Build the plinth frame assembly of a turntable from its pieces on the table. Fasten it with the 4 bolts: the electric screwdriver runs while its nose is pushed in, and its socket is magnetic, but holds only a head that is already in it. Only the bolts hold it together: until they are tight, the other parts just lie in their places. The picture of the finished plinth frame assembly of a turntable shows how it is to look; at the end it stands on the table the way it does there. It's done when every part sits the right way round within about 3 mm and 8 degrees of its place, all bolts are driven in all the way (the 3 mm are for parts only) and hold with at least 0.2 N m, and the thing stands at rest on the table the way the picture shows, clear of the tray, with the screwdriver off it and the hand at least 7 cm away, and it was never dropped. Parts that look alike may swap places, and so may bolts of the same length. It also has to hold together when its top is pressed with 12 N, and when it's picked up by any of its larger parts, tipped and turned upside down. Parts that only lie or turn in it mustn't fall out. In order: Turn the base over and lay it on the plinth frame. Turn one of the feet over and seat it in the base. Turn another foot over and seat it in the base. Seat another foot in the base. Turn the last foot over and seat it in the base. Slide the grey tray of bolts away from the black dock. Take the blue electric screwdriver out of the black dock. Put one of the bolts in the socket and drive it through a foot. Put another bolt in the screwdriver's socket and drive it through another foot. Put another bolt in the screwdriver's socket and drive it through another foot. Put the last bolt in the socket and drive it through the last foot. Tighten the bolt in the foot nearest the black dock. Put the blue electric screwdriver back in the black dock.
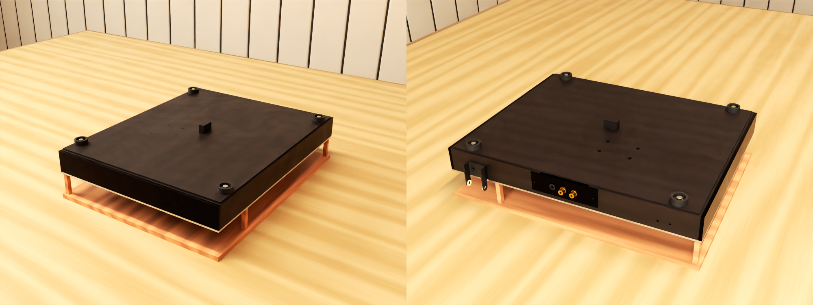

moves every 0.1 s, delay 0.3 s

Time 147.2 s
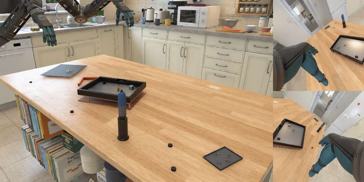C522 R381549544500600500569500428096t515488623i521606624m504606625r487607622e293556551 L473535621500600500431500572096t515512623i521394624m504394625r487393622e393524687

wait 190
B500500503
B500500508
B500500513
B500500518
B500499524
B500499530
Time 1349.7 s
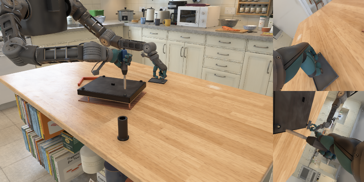C522 R494569507595532498501504600000t565596578i521533576m505529562r489531564e362552500 L533623606491600499419493559000t518464603i519442604m506457570r490459563e442564669

L505498501497506500500t500496499i500504500m500500497r500499497
L502499501t499507504i498494504m500500506r500501506
Lm500500504r500500507
Lm500500503r500501506
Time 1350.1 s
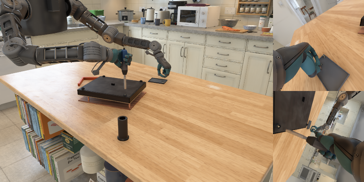C522 R494569507595532498501504600000t565596578i521533576m505529562r489531564e362552500 L538621607490599492430499572000t519459603i520447604m506457566r490459559e447557666

Lm500500502r500500503
Lm500501503
Lm500500502
Lm500500502
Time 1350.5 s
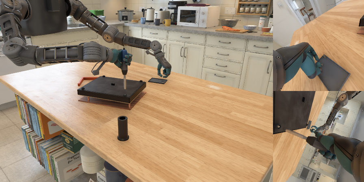C522 R494569507595532498501504600000t565596578i521533576m505529562r489531564e362552500 L539621607490599491431499573001t518465606i518441607m506457570r490460565e448556666

Lm500499502
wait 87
R502499502 L501500503 B500500498
R504499505500499501500 L501500506500499500500 B500500496
R506499508500498501500 L501500510500498500500 B500500493
R508500511500498500500 L501500514500498500500 B500500490
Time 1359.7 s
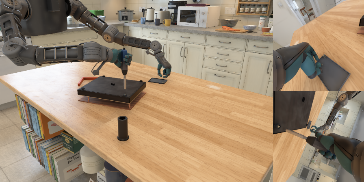C522 R494569507595532498501504600000t565596578i521533576m505529562r489531564e362552500 L539621607490599491431499572002t518466606i518440608m506457574r490460566e448556666

R510500513500498500500 L501500518500497500500 B500500487
R512500516500497500500 L501500521499497500500 B500500485
R514499518500496501500 L501500524500496500500 B500500483
R516500520500496501500 L502499526500496500500 B500500481
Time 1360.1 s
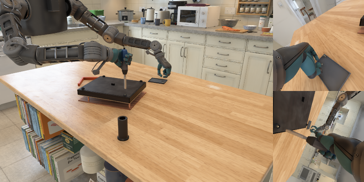C522 R494569508595532498501504600000t565596578i521533576m505529562r489531564e362552501 L539621608490599491431499572002t518466606i518440608m506457574r490460566e448558667

R517499521500496501500 L502500529500496500500 B500500479
R518499523500495500500 L502500531500496500500 B500500477
R519499525500495500500 L501500532500495500500 B500500476
R519500526500495501500 L502500533500495500500 B500500475
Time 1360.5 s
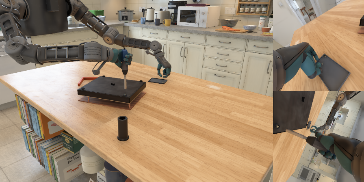C522 R494569508595532498501503600000t565596578i521533576m505529562r489531564e363551504 L539621608490599491431499572002t518466606i518440608m506457574r490460566e448561670

R520499526500495501500 L502500534500495500500 B500500475
R520499525500495501500 L502500534500495500500 B500500476
R519499525500495500500 L502500533500495500500 B500500476
R518500525500495500500 L502500532500495500500 B500500477
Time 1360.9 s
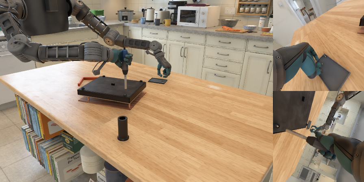C522 R494569508595532498501503600000t565596578i521533576m505529562r489531564e364549508 L539621608490599491431499572002t518466606i518440608m506457574r490460566e449563672

R517500523500496501500 L501500530500495500500 B500500477
R517499521500496501500 L501500528500496500500 B500500479
R516499519500496501500 L502500526500496500500 B500500480
R514499518500496500500 L502500524500497500500 B500500483
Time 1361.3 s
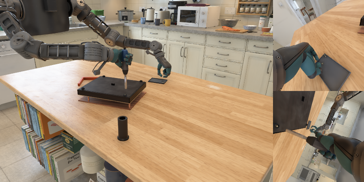C522 R494569509595531499500503600000t565596578i521533576m505529562r489531564e366546512 L539621609490599491431499572002t518466606i518440608m506457574r490460566e450565675

R512499516500497500500 L502499521500497500500 B500500485
R509500513500498501500 L501500517500498500500 B500500488
R508499510 L501500513500498500500 B500500490
R506499506500499501500 L501500509 B500500493
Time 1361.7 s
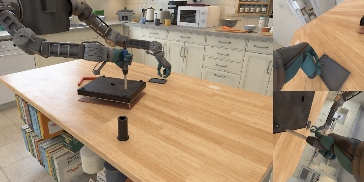C522 R495569508595532499500503600000t565596578i521533576m505529562r489531564e368543516 L539621608490599491431500572002t518466606i518440608m506457574r490460566e451566677

R504499503 L500500505500499500500 B500500496
R501500501
R500499501
hold
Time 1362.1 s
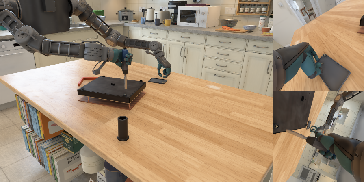C522 R495569509595532498501503600000t565596578i521533576m505529562r489531564e369541519 L539621609490599491431500572002t518466606i518440608m506457574r490460566e452566677

hold
hold
hold
hold
hold
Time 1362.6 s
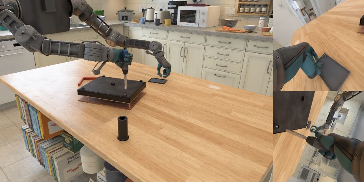C522 R495569509595532498501503600000t565596578i521533576m505529562r489531564e369540519 L539621609490599491431500572002t518466606i518440608m506457574r490460566e452566678

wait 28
L501499500500501500500
L502498500500503500500
L504496501500506500500
L505495501499509500500
L507496500499512500500
L508498500499515500500
L508501500499515499500
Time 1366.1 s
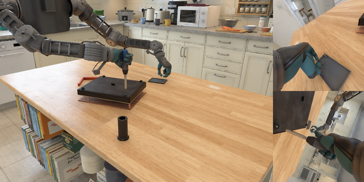C522 R494569509595532498501503600000t565596578i521533576m505529562r489531564e369540519 L539620609490599492434499575002t518466606i518440608m506457574r490460566e453565677

L507504500499513499500
L505506500500510500500
L503505499500507500500
L502503499500504500500
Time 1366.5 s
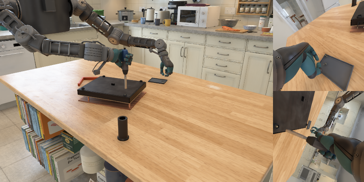C522 R495569509595532498501503600000t565596578i521533576m505529562r489531564e369540519 L542619609489599492449501586002t518466606i518440608m506457574r490460566e457561672

hold
hold
L500500500500500500500
hold
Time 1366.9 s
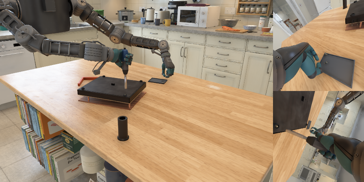C522 R495569509595532498501503600000t565596578i521533576m505529562r489531564e369540519 L544621609488599493459501591002t518466606i518440608m506457574r490460566e460558667

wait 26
L500501500
L499502500500501500500
L498503499
L498502498500502500500
L497503498500502500500
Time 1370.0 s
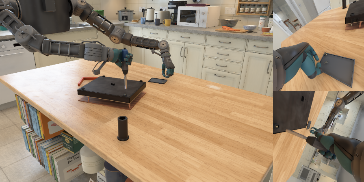C522 R495569509595532498501503600000t565596578i521533576m505529562r489531564e369540519 L544621609488599493459501591002t518466606i518440608m506457574r490460566e460558666

L497503499499502500500
L496504499499502500500
L496504499500502500500
L496504498500502500500
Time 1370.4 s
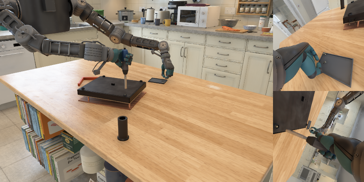C522 R495569509595532498501503600000t565596578i521533576m505529562r489531564e369540519 L543623609488599493462502592002t518466606i518440608m506457574r490460566e460558666

L496504498500502500500
L497504499500502500500
L498504499500502500500
L499503499
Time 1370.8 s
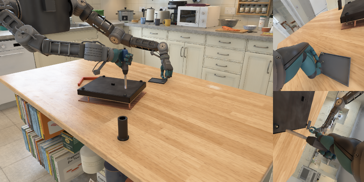C522 R495569509595532498501503600000t565596578i521533576m505529562r489531564e369540519 L541624608488599493464502593002t518466606i518440608m506457574r490460566e460559666

L499503499
L499503500
L500504500
L501504500
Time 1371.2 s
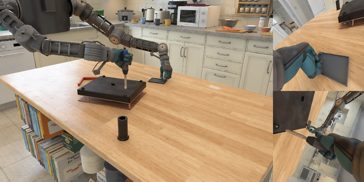C522 R495569509595532498501503600000t565596578i521533576m505529562r489531564e369540519 L540626608487599493466502594002t518466606i518440608m506457574r490460566e459559665

L501503499
L501502500
L500503501
L500500500
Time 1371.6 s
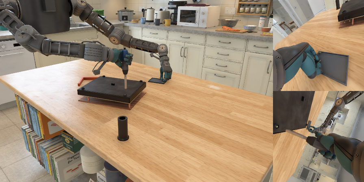C522 R495569509595532498501503600000t565596578i521533576m505529562r489531564e369540519 L540628608487599493466502594002t518466606i518440608m506457574r490460566e459559664

hold
Li500500501
hold
L500500500
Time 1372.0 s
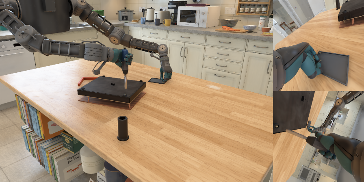C522 R495569509595532498501503600000t565596578i521533576m505529562r489531564e369540519 L540628608488599493466502594002t518466606i518440607m506457574r490460566e459559664

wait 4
Li500500499
L500501501
L499501502
L499501504
L499501504
L499501503
Li500500501
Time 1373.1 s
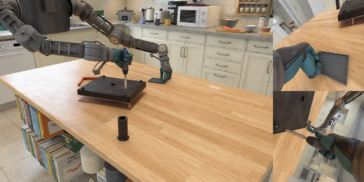C522 R495569509595532498501503600000t565596578i521533576m505529562r489531564e369540519 L540628608488599493466502594002t518466606i518440607m506457574r490460566e459559664

hold
hold
hold
hold
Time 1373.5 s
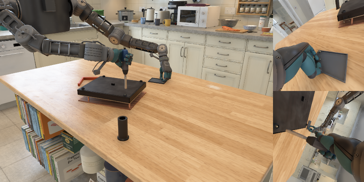C522 R495569509595532498501503600000t565596578i521533576m505529562r489531564e369540519 L540628609488599493466502594002t518466606i518440608m506457574r490460566e459560666

hold
Li500501500
hold
L500503500
L500504500
Lt500497499i500503499m500500499r500500499
L499505501t500495498i501505498m500500497r500500497
Lt500495498i501505498
Lt500495498i500504498m500500497r500500497
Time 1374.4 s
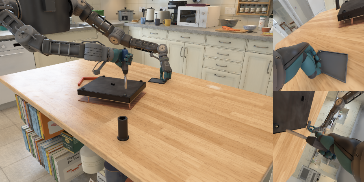C522 R495569509595532498501503600000t565596578i521533576m505529562r489531564e369540519 L540628609488599493466503594001t518466606i519441608m506457574r490460566e459560665

Lt500496499i500503499m500500497r500500497
Lt499498500i500501500m500500497r500500497
L499504498t500496499i501503499m500500497r500500497
Lm500500497r500499497
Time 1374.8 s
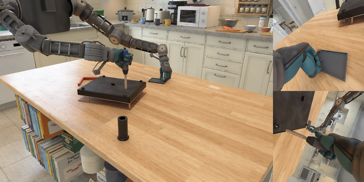C522 R495569509595532498501503600000t565596578i521533576m505529562r489531564e369540519 L540628610487599494466502594000t519461604i519447605m507457571r490460563e459560665

L499504499t500495498i501504498m500500497
Lm500500497r500499498
Lm500500497r500499498
Lm500499498
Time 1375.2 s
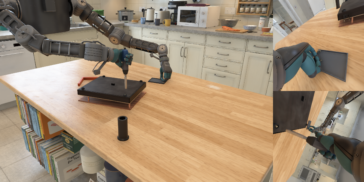C522 R495569509595532498501503600000t565596578i521533576m505529562r489531564e369540519 L540628610487599494466502594000t519461604i520447606m507456567r490459559e459560665

Lr500499499
Lm500499499r500499499
Le497505492
hold
L498505498499501500500t499495498
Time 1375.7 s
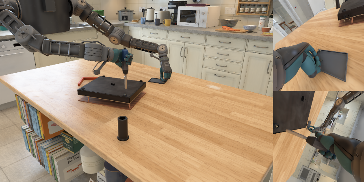C522 R495569509595532498501503600000t565596578i521533576m505529562r489531564e369540519 L540628610487599494466502594000t519461604i520447606m507456563r490458557e459560665

hold
L498502499
L498500499
L499496499i500505498
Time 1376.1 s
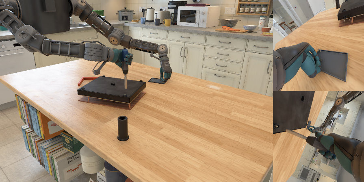C522 R495569509595532498501503600000t565596578i521533576m505529562r489531564e369540519 L540628610488599494466502594000t519460605i520447606m507455563r490457556e458561663

L500491499t501495498
L501487499t501494498
L501486499
L500490499i501504498
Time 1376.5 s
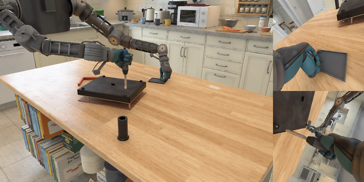C522 R494569509595532498501503600000t565596578i521533576m505529562r489531564e369540519 L539628609487599494467502594000t518460605i520447606m507455563r490457556e458561664

L500502500
Li501505498
Lt500495497
hold
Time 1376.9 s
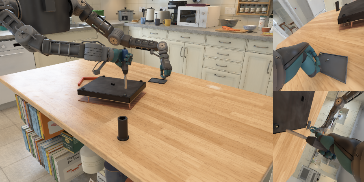C522 R495569509595532498501503600000t565596578i521533576m505529562r489531564e369540519 L540623609488599493467502594000t518459605i519448606m507455563r490457556e458561666

Lt501494497
Lt501494497
hold
hold
hold
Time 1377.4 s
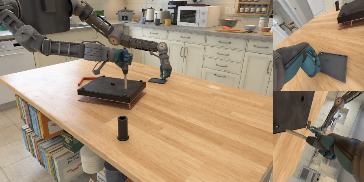C522 R494569509595532498501503600000t565596578i521533576m505529562r489531564e369540519 L540624609488599493467502594000t518459606i520448607m507455563r490457556e458561665

L501500500
L501500501501500500500
L501499501501499500500
hold
L500495500
L500491499
L500492499
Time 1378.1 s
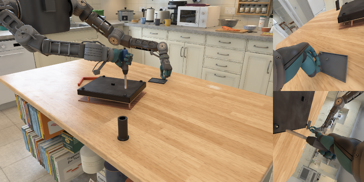C522 R495569509595532498501503600000t565596578i521533576m505529562r489531564e369540519 L540624610488599494466502594000t518459606i520448607m507455563r490457556e458561665

hold
hold
hold
hold
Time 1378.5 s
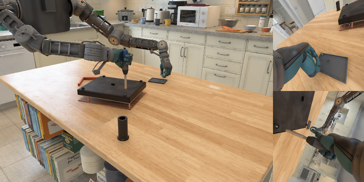C522 R495569509595532498501503600000t565596578i521533576m505529562r489531564e369540519 L540622609488599494466502594000t518459606i520448607m507455563r490457556e458561666

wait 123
L500499500t501491495i501508496m500500501
L500495500t502486491i502512492r500500501
L500492501
L501490501t501493495i500506496m500501503r500501503
L501492500t501502499i499497499m500500506r500501505
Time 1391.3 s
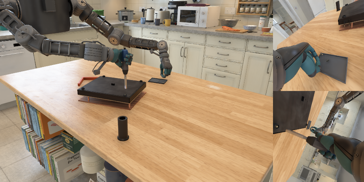C522 R495569509595532498501503600000t565596578i521533576m505529562r489531564e369540519 L540622609488599494466502594000t518459606i520448607m507455563r490457556e458561667

L501495500t500507501i499492501m500500506r500503507
Li498492501m500501504r500502507
Lm500500502
Lm500500502
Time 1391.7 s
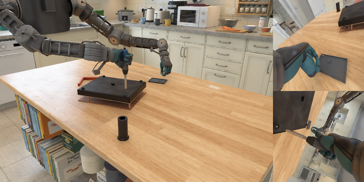C522 R495569509595532498501503600000t565596578i521533576m505529562r489531564e369540519 L540618610488599494466502594000t517459605i520448606m507456566r490458559e458561668

Lm500500502
Lm500500502
Lm500500502
hold
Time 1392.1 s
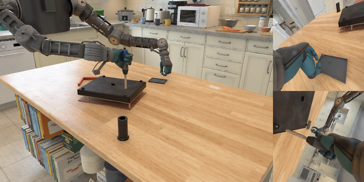C522 R495569509595532498501503600000t565596578i521533576m505529562r489531564e369540519 L540618610488599494466502594002t517465606i518440607m507456572r490460566e458561668

Lm500500502
hold
L500500499
hold
L500500498500499500500
L499502498500497500500
L497504498500496500500
L497506498500496500500
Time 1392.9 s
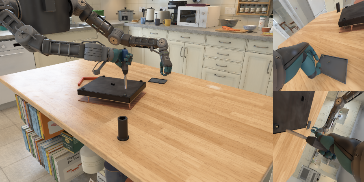C522 R495569509595532498501503600000t565596578i521533576m505529562r489531564e369540519 L540618610488599494466502594002t517465606i518440607m507456574r490460566e458561668

L497507497500497500500
L498506497500498500500
L499504499
L499502500
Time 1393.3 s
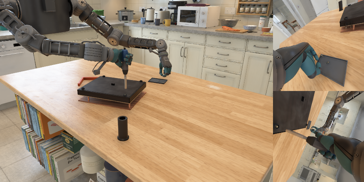C522 R494569509595532498501503600000t565596578i521533576m505529562r489531564e369540519 L539620609488599493461502592002t517465606i518440607m507456574r490460566e456563669

L500501500
hold
hold
hold
